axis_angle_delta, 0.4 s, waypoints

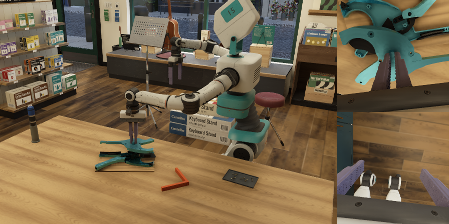R 485 -64 244, 0 0 -100, -1 -100 0, 128. L 421 574 82, 0 1 -100, 89 45 0, 10. Base. Camera -422 1869 868, 41 -83 -37, -89 -45 1

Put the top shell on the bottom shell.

right position: 0.0 0.0 0.0
left position: -0.7 1.0 0.4; gripper: 0.0
